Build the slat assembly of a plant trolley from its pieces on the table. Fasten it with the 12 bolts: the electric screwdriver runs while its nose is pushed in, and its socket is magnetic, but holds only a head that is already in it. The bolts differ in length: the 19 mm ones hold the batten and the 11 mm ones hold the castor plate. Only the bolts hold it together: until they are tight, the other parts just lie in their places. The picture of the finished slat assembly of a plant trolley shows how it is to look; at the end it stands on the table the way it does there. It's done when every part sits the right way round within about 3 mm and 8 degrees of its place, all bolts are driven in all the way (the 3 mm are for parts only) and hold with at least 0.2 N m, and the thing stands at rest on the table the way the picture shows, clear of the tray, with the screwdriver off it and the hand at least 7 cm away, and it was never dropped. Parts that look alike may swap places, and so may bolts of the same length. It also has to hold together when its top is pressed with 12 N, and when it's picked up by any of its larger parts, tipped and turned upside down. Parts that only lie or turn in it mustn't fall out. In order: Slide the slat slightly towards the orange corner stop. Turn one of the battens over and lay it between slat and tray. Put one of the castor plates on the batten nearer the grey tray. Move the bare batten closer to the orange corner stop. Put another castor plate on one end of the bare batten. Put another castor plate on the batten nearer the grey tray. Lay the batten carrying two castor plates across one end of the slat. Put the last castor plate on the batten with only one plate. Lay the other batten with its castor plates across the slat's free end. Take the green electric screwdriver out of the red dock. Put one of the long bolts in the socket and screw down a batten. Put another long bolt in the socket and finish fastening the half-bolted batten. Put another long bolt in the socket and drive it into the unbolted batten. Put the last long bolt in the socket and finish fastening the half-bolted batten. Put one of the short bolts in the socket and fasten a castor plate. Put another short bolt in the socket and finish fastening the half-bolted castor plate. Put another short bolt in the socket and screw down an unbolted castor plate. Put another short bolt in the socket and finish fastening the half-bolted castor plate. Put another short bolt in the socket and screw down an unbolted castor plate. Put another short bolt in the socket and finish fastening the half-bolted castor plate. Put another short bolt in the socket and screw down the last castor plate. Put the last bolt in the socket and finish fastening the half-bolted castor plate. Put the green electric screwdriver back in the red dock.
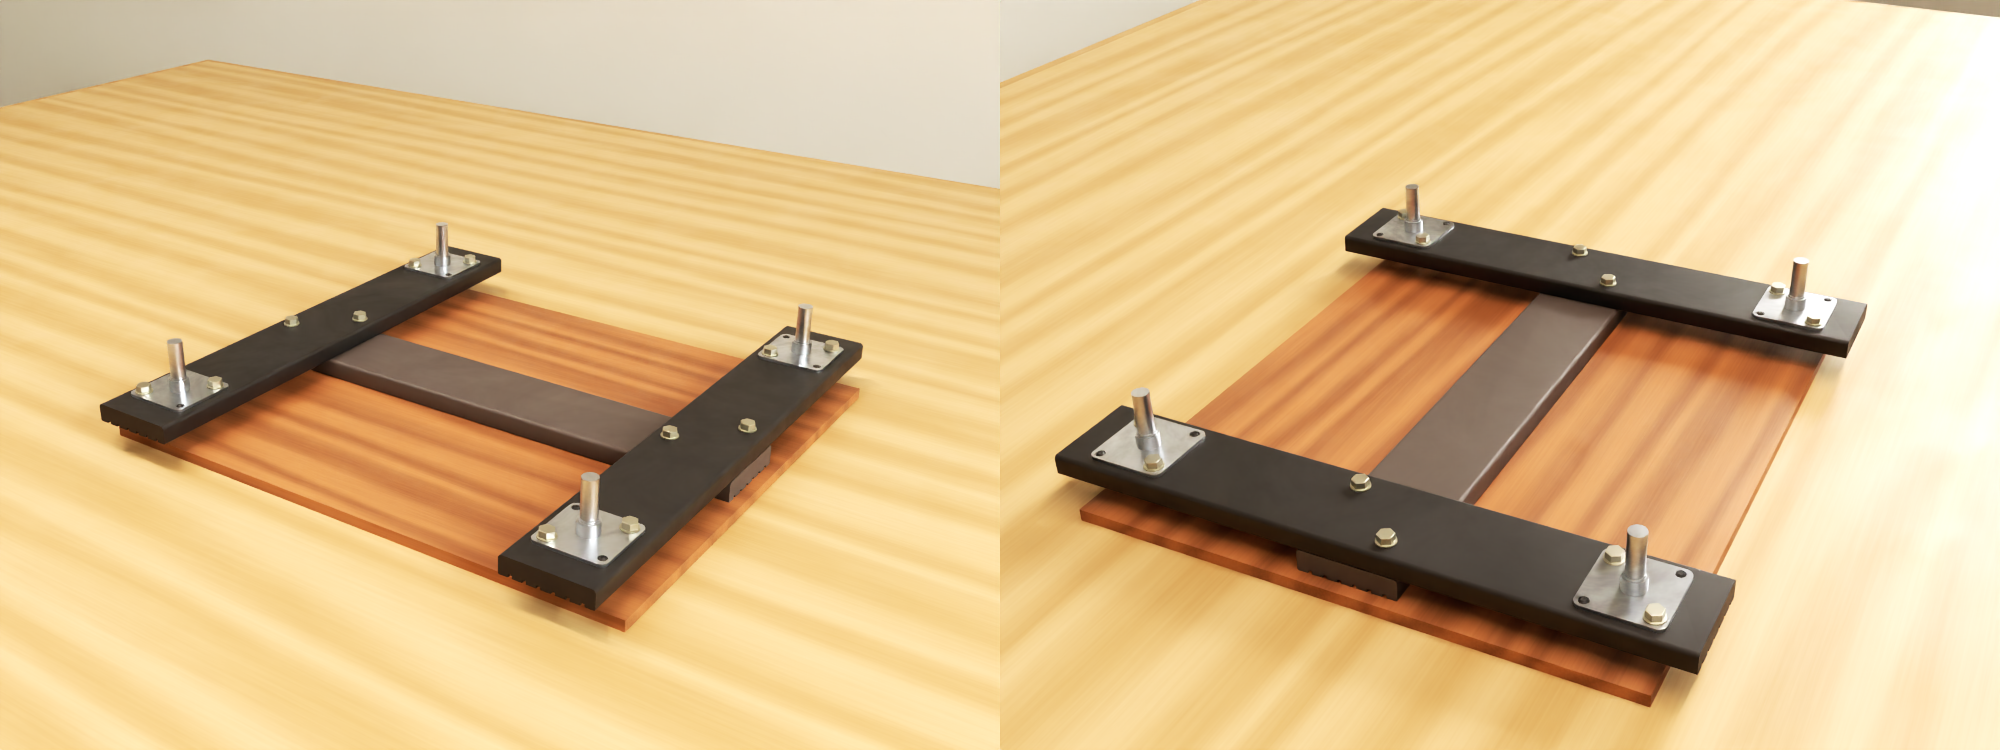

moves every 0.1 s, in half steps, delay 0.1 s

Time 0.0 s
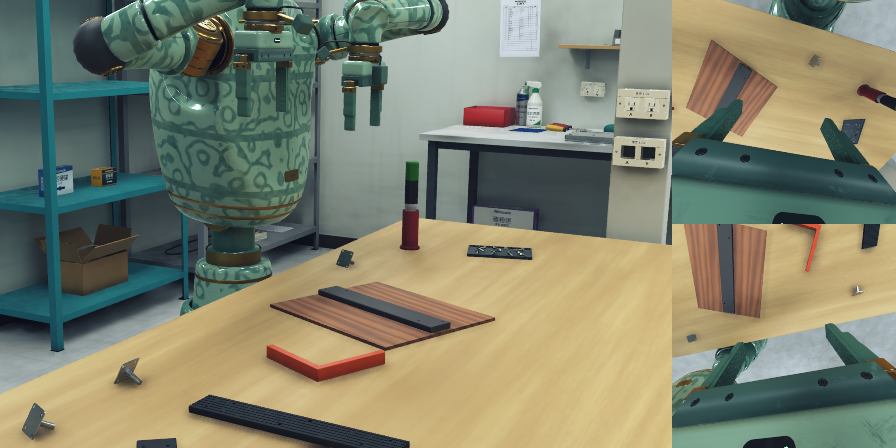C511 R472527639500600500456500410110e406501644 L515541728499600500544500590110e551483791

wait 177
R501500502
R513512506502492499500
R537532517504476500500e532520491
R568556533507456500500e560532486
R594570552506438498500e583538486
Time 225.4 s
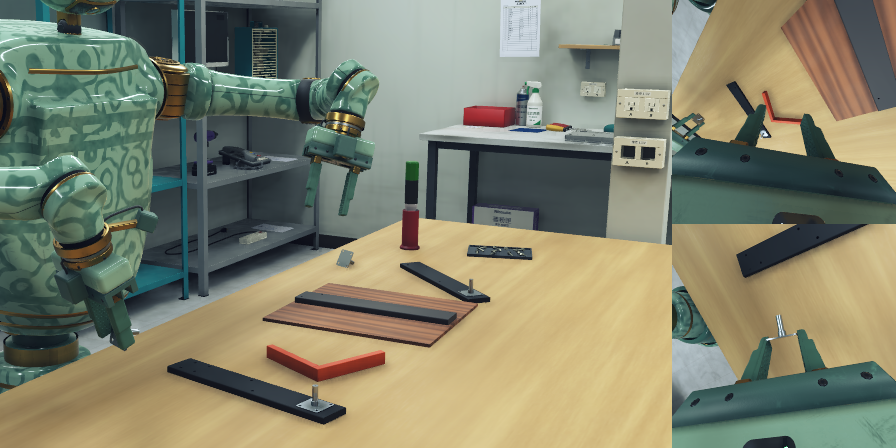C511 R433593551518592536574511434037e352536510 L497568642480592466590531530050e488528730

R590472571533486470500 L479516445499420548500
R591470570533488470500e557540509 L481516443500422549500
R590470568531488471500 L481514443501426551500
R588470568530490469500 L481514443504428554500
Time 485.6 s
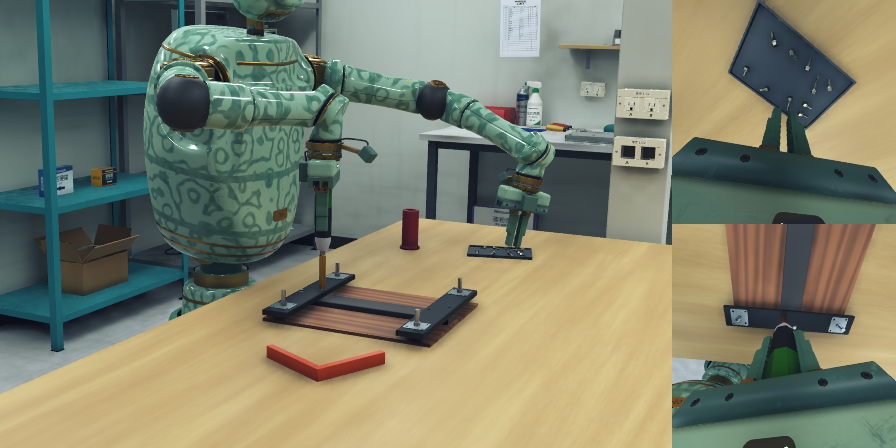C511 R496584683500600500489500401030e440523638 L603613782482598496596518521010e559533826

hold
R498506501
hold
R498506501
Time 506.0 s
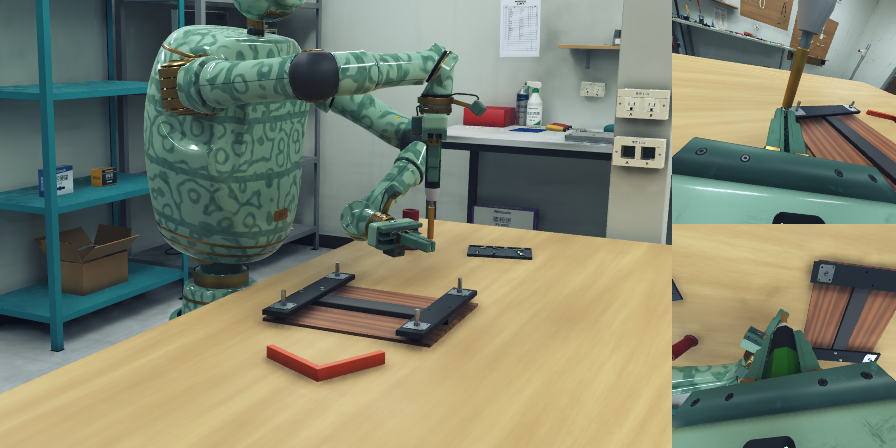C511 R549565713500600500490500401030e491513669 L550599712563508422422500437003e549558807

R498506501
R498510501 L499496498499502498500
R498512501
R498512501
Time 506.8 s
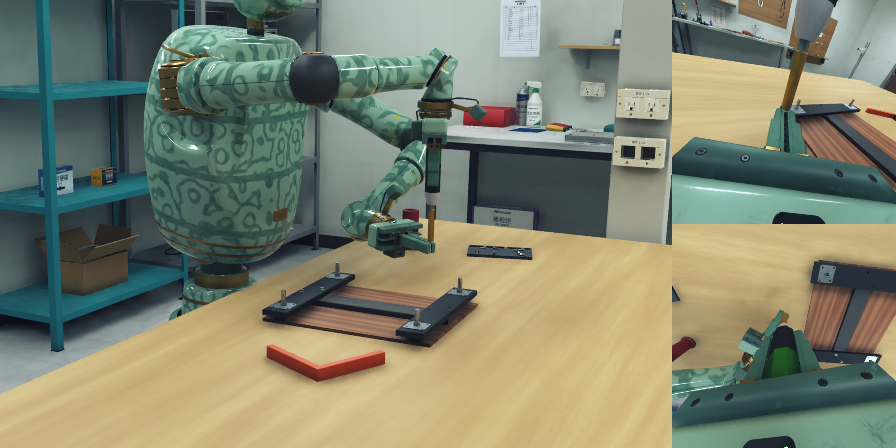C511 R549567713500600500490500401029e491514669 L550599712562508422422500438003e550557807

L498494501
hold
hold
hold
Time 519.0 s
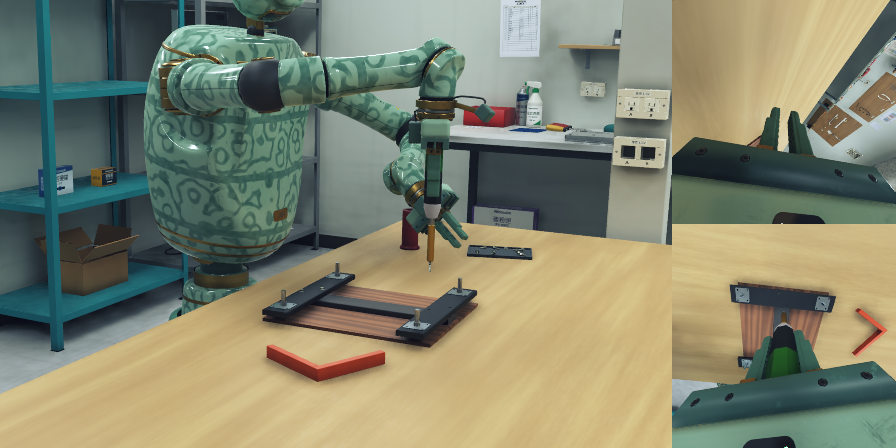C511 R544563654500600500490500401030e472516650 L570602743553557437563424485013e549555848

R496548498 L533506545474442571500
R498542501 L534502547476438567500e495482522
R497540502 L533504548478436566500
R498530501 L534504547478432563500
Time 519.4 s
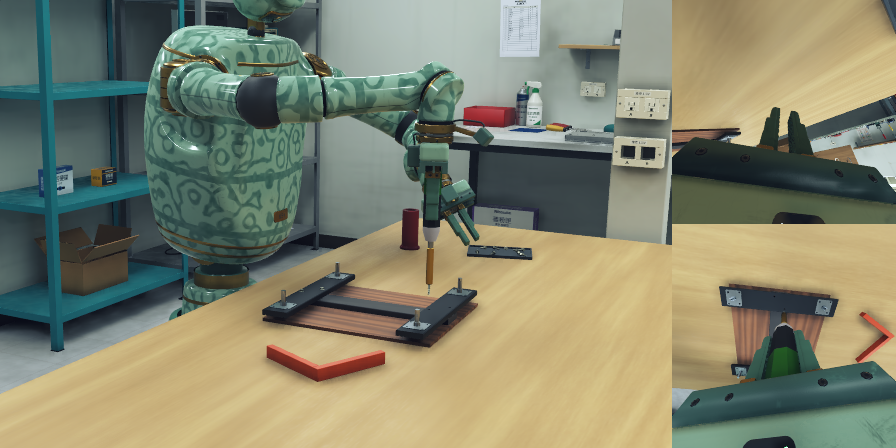C511 R543573653500600500490500401030e471522649 L577604753545571446589466530013e548553854

R500520500 L534506547482432561500
R500508500 L537504548482428558500
L535502549486424556500
L534502550488422552500e507482503
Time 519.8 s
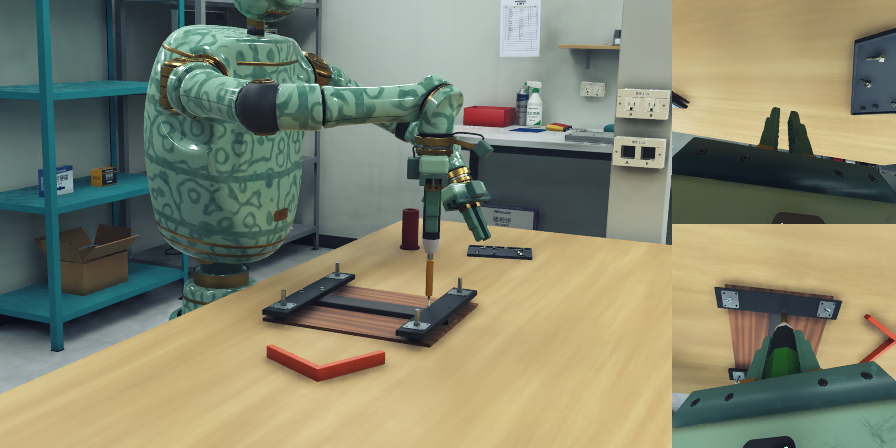C511 R543577653500600500490500401030e471525650 L585605763536582456567510574013e547550857

L534500550490422551500
L535502551490418549500
L534504550494418546500
L534502547498416542500
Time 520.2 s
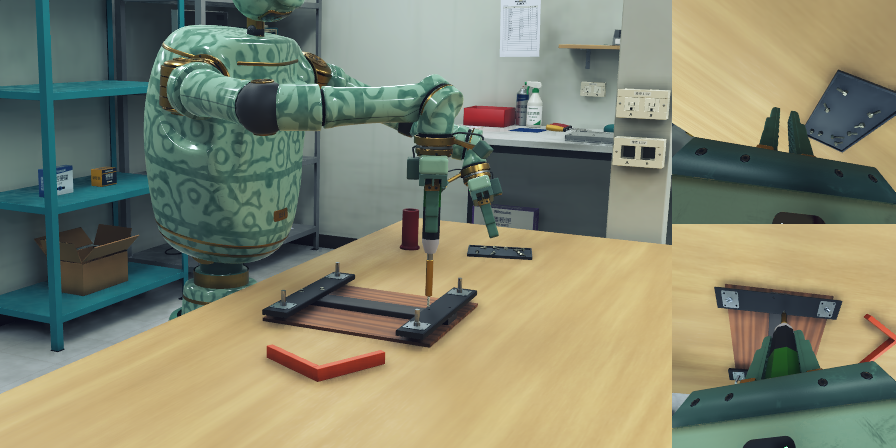C511 R543577653500600500490500401030e471525649 L592605773526591468509531595013e548547857

L534500547500414538500
L533502548502412534500
L532502551504410533500
L533502552508410531500
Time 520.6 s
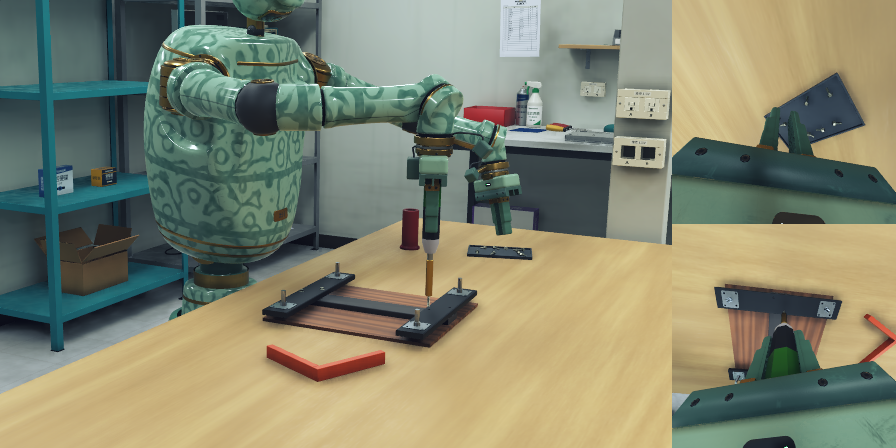C511 R543577653500600500490500401030e471525649 L599606783515597481444524579013e550545854

L533502552508408528500
L532504546511414521500
L528508541512422519500
L521516529510442512500
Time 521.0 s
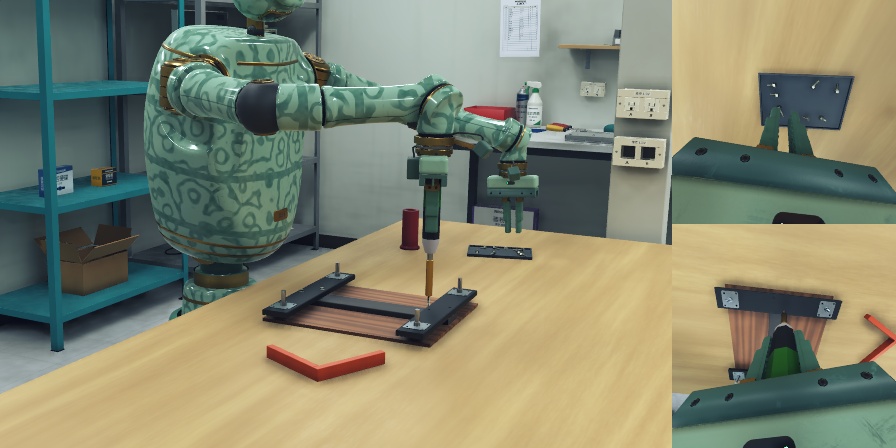C511 R543577653500600500490500401030e471525649 L606607793504600494405505531013e553542849

L514522519507460507500
L506522510504480502500
L502518503503492501500
hold
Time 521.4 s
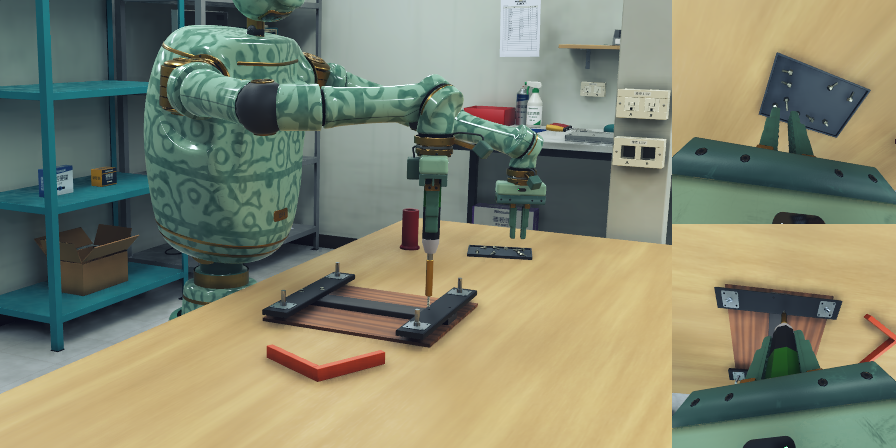C511 R543577653500600500490500401030e471525649 L609612797499600499400499506013e555543844

L497502499
hold
hold
hold
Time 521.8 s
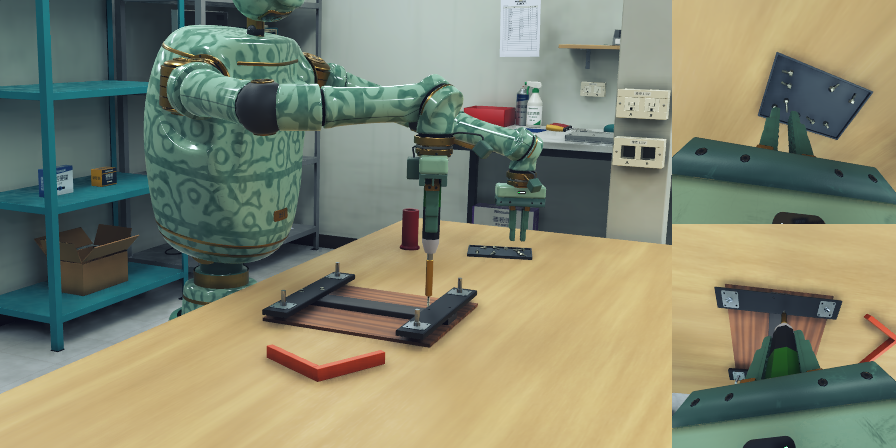C511 R543577653500600500490500401030e471525649 L609612796499600499400499506013e555544843

L500498500
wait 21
R502498499
R503500498498502501500
R502502499
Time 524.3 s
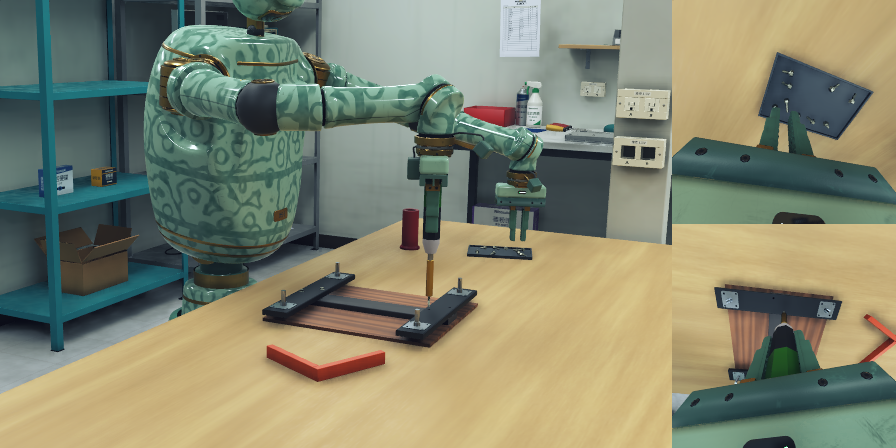C511 R544577653500600500490500401030e471525650 L609612796499600499400499506013e555544843

R500502500
R498502501
R498502501
R498504501
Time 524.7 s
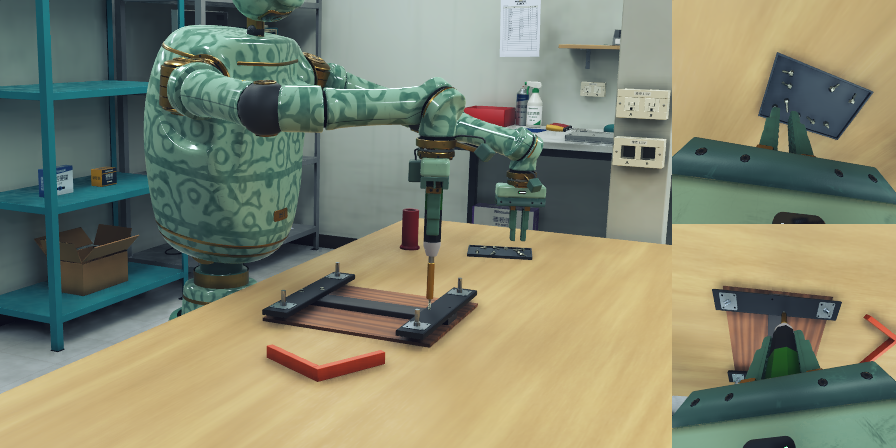C511 R544579653499600500489499401030e471526650 L609612796499600499400499506013e555544843

R500506500
R498498501
R500496500
hold
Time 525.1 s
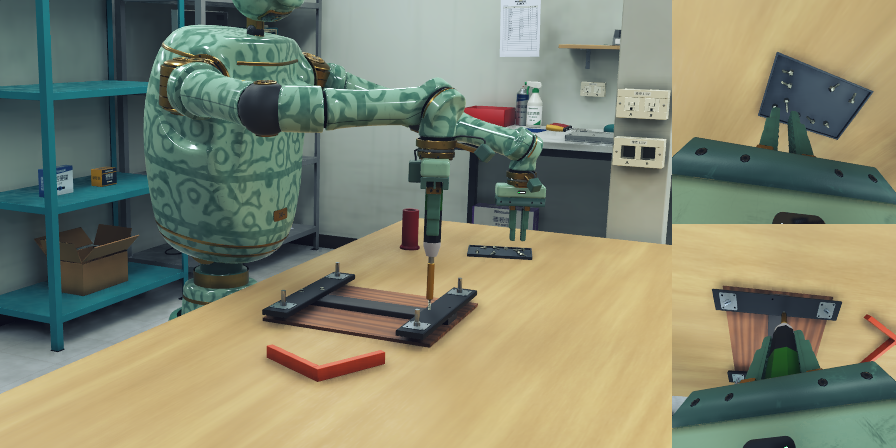C511 R544579653499600499489499401030e472526650 L609612796499600499400499506013e555544843

hold
hold
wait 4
R498496501
R497494502501500497500
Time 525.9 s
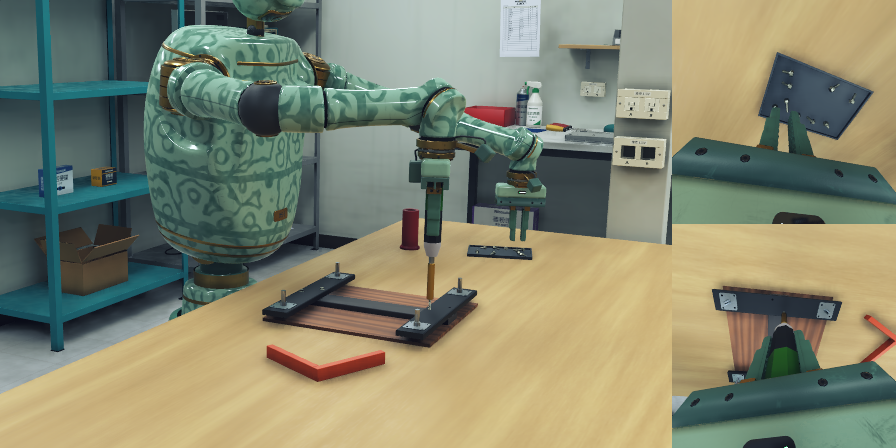C511 R544579653499600500489499401030e472526650 L609612796499600499400499506013e555544843

R497492502
hold
R500496500
R500500500
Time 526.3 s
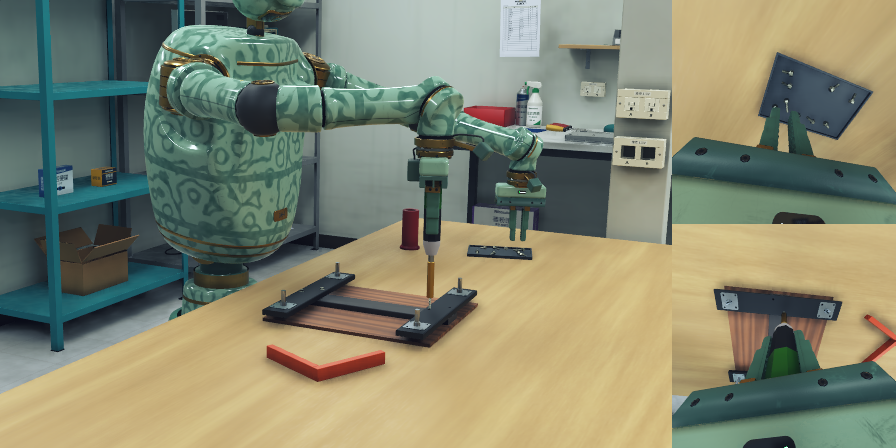C511 R544578653500600500489500401030e471526650 L609612796499600499400499506013e555544843

R498502501
R497502499
R497502499
R500504500
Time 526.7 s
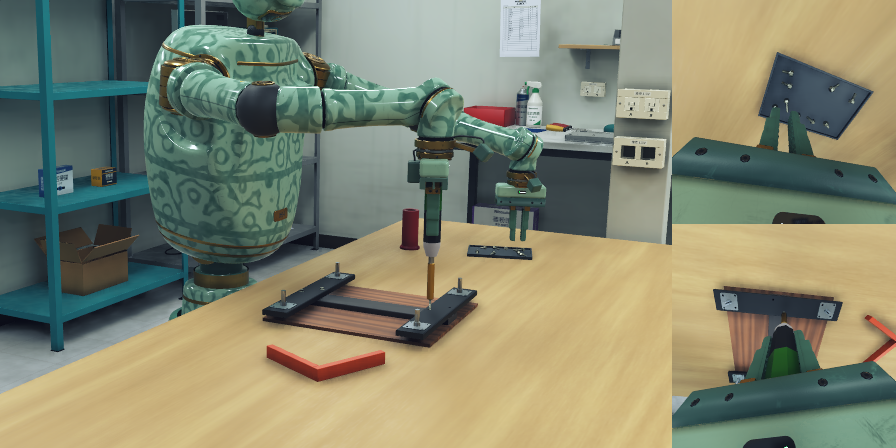C511 R544579653501600500489500401030e471526650 L609612796499600499400499506013e555544843

R500508500
R500496500
hold
hold
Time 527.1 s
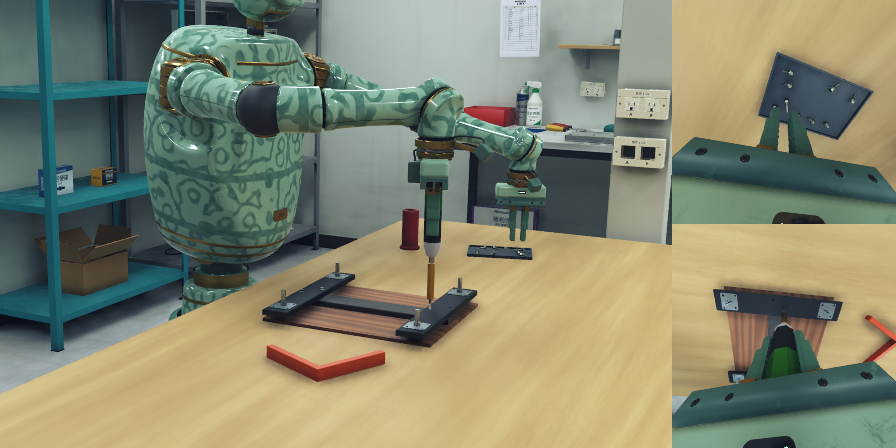C511 R544578653500600500489500401030e471526650 L609612796499600499400499506013e555544843

R498498501
hold
hold
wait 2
R498496501
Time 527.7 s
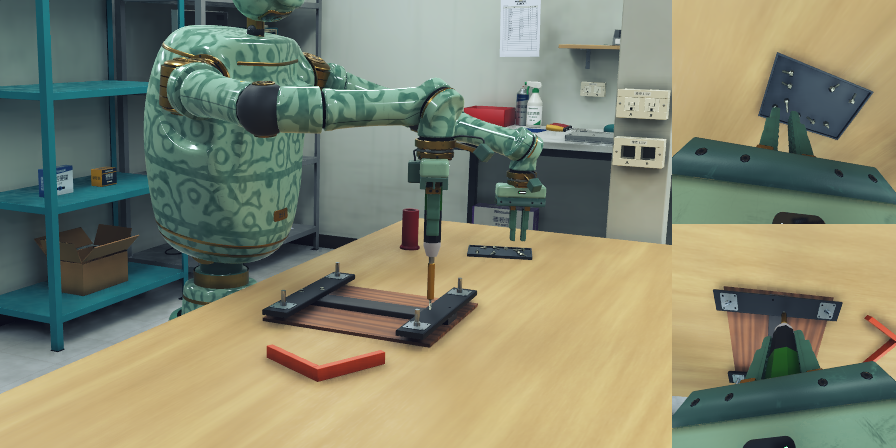C511 R544579653500600500489500401030e471526650 L609612796499600499400499506013e555544843

R497494499
hold
R498494501
R498496501
R498498501
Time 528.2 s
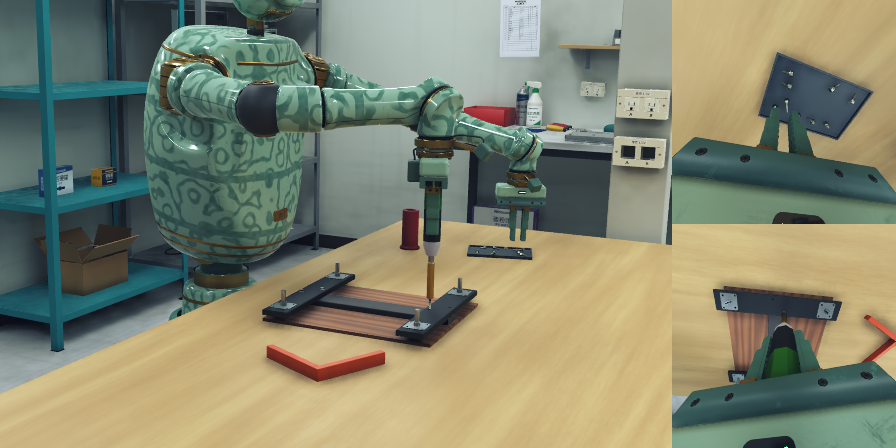C511 R544578653500600500489500401030e471526650 L609612796499600499400499506013e555544843

R498500501
R498502501
R498502501
R500504500
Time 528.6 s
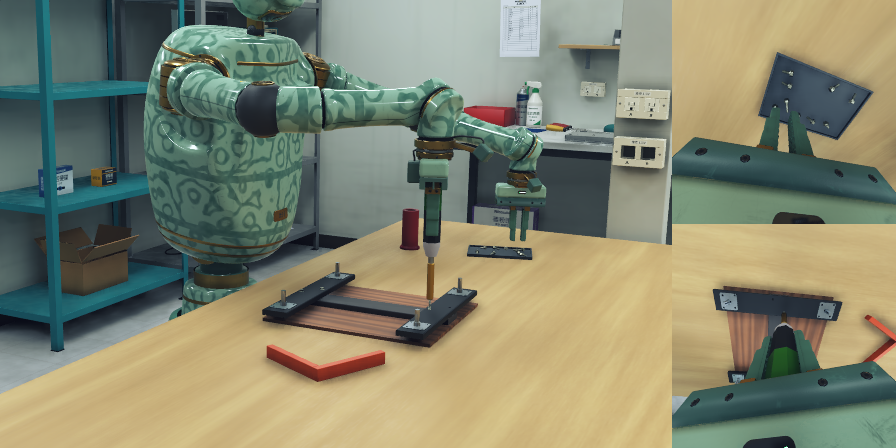C511 R544579653500600500489500401030e471526650 L609612796499600499400499506013e555544843

R500508500
R498496501
R498494501
hold
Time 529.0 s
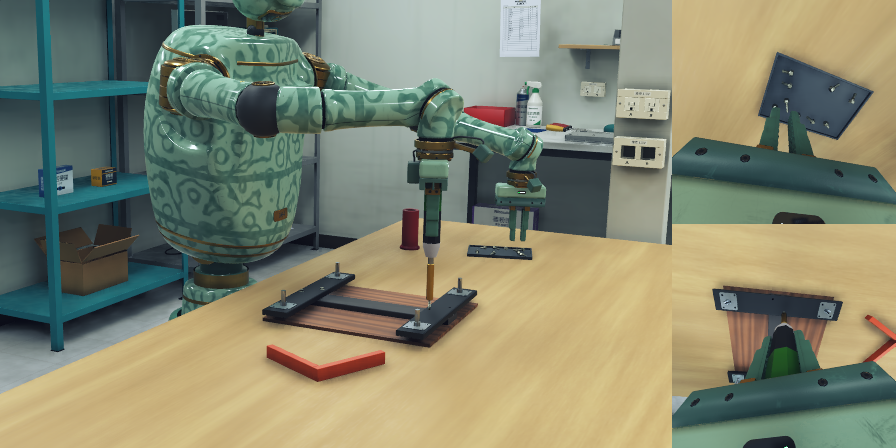C511 R544579653500600500489500401030e471526650 L609613796499600499400499506013e555544843

hold
hold
hold
hold
hold
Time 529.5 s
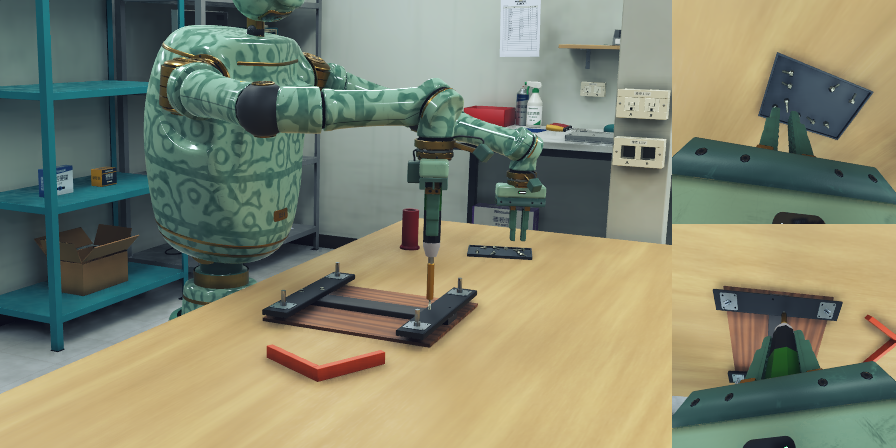C511 R544579653500600500489500401030e471526650 L609612796499600499400499506013e555544843

hold
R499494498500498500500
R499492498
R498492501
hold
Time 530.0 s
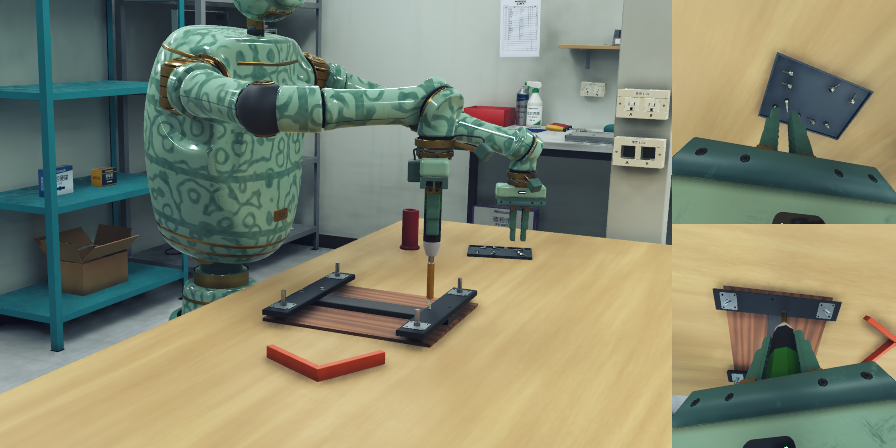C511 R544578652500600500490500401030e471526650 L609612796499600499400499506013e555544843

R498498501
R498500501
R498502501
R498502501
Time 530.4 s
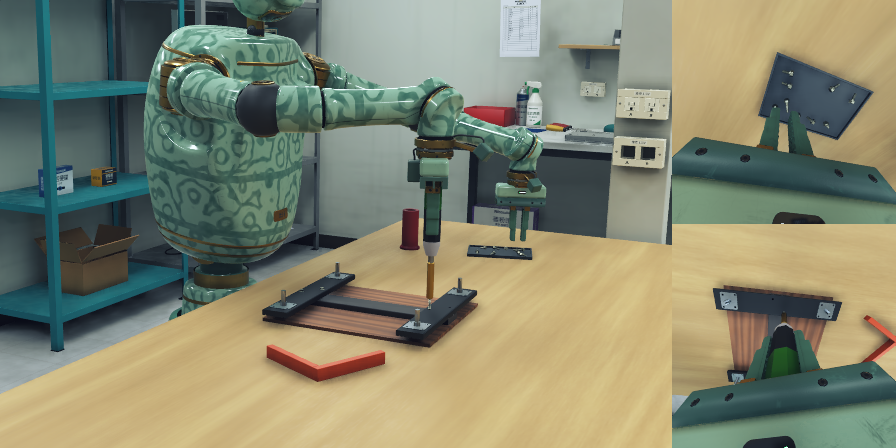C511 R544578653500600500490500401030e471526650 L609612796499600499400499506013e555544843

R500502500
R500504500
R500506500
R500506500
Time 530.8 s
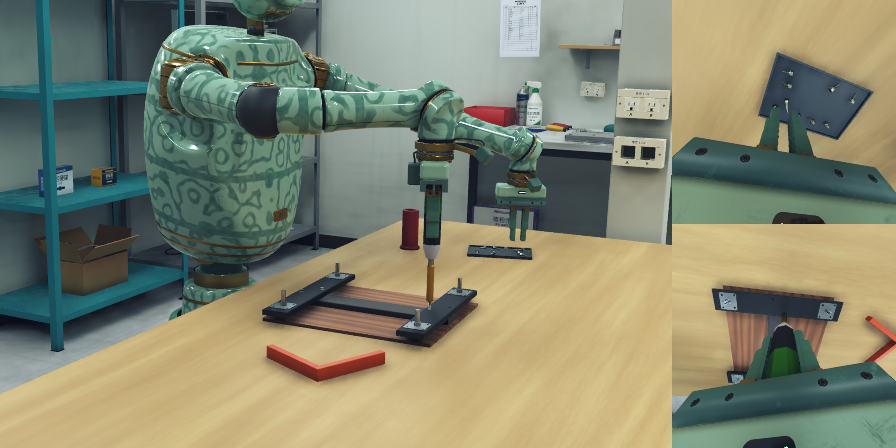C511 R544580653500600500490500401030e471527650 L609612796499600499400499506013e555544843

R498502501
R498500501
R498500501
R498502501
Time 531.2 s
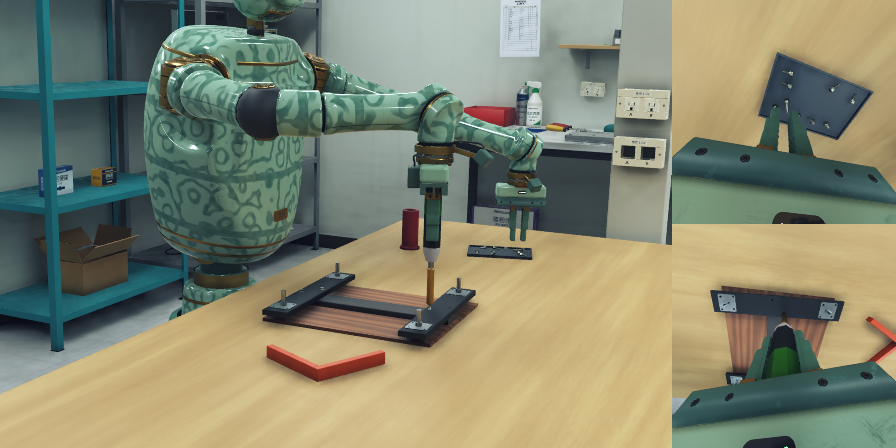C511 R544581653500600500490500401030e471527650 L609612796499600499400499506013e555544843

R499502503
R498502501
R498502501
R498506501
R500498500
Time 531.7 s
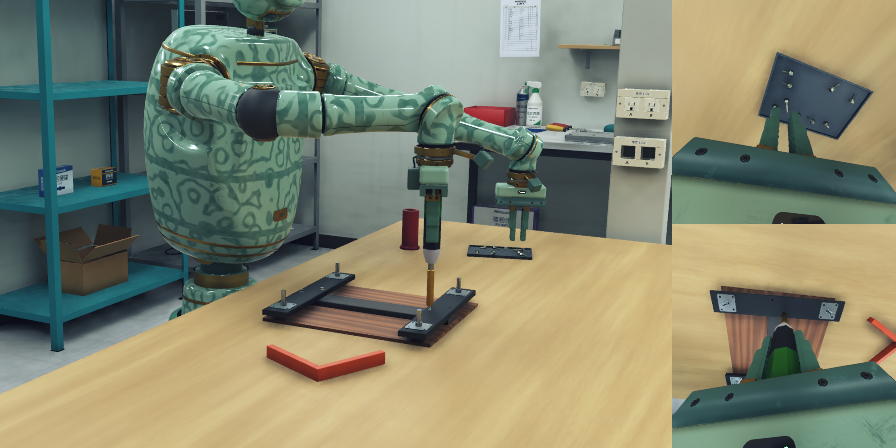C511 R544582653500600500490500401030e471528650 L609612796499600499400499506013e555544843

R498496501
hold
hold
hold
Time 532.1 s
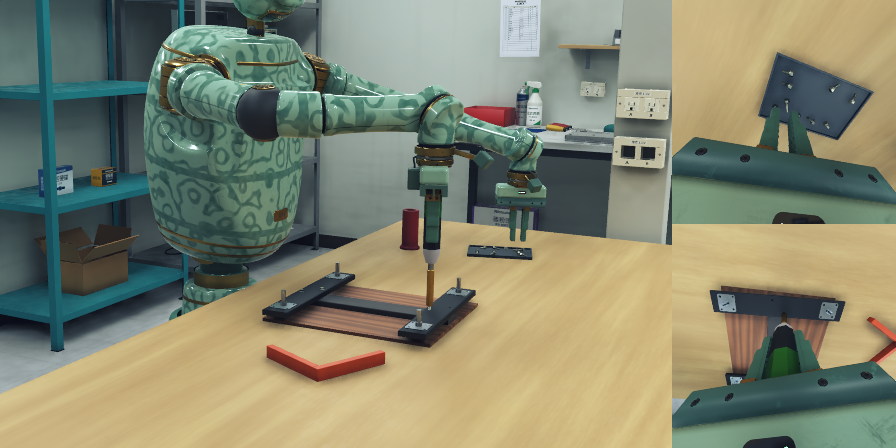C511 R544582653500600500490500401030e471528650 L609613796499600499400499506013e555544843

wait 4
R498500501
R498504501
R498510501
hold
R499508498501500502500
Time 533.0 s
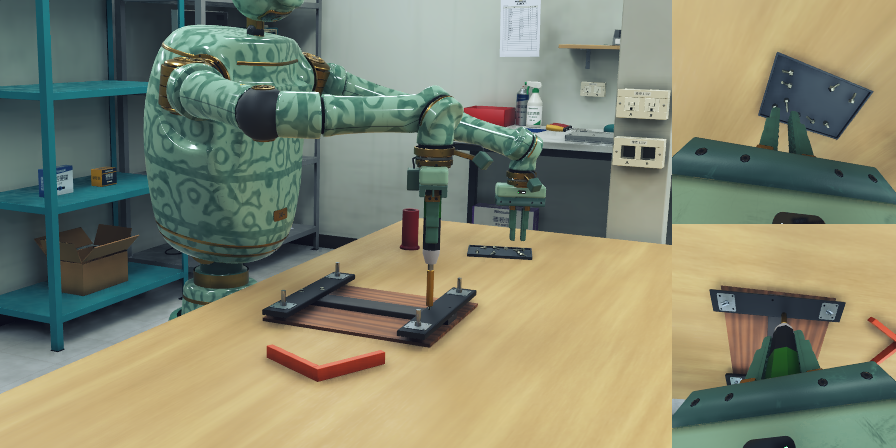C511 R544582653501600500490500401030e471528650 L609612796499600499400499506013e555544843

hold
hold
R498508501
hold
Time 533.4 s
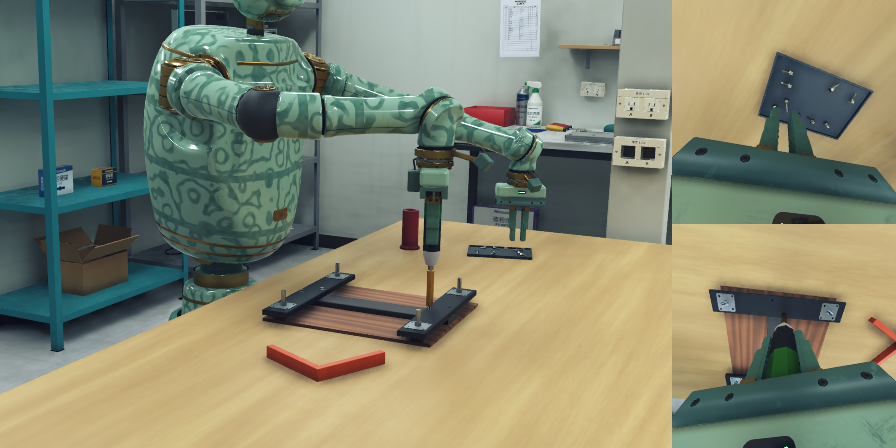C511 R544582653500600500490500401030e471528650 L609612796499600499400499506013e555544843

R498508501
hold
R497508499
hold
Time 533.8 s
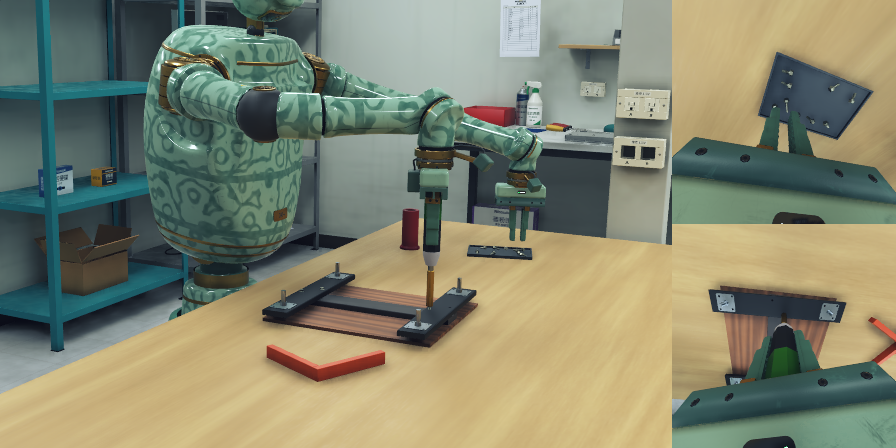C511 R544583653500600500490500401030e471528650 L609612796499600499400499506013e555544843

R498508501
R498508501
hold
hold
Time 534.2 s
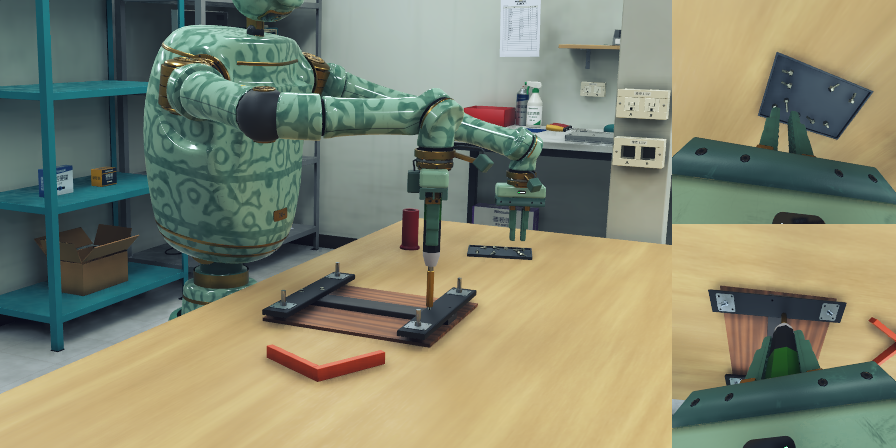C511 R544583653500600500490500401030e471528650 L609612796499600499400499506013e555544843

R497508499
hold
hold
R498508501
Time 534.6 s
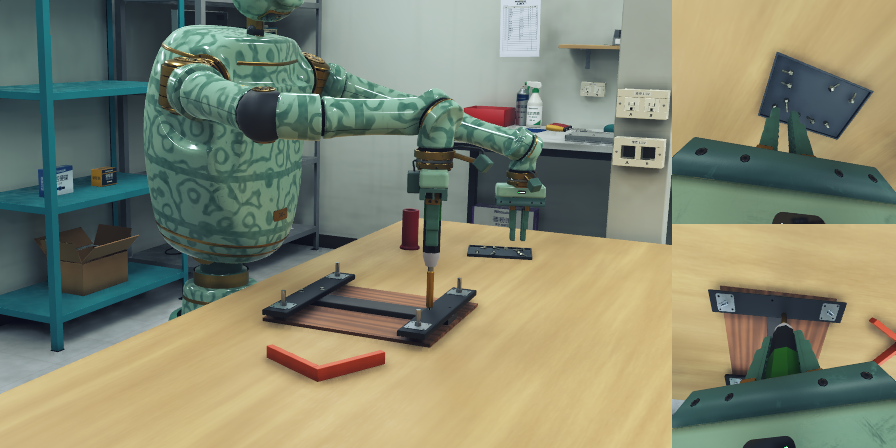C511 R544583653500600500490500401030e471529650 L609612796499600499400499506013e555544843

hold
R498508501
hold
R497508499
